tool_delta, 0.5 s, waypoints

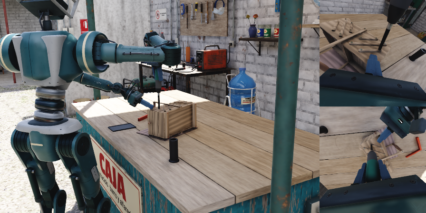R -15 272 1721, 13 99 9, -57 0 82, 32. L -61 431 1747, 86 47 -19, -22 1 -98, 0. Base. Camera 599, -1 24 97, 100 3 0

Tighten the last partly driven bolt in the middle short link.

R503500499500499500468 L499500501500500500500 B500500500
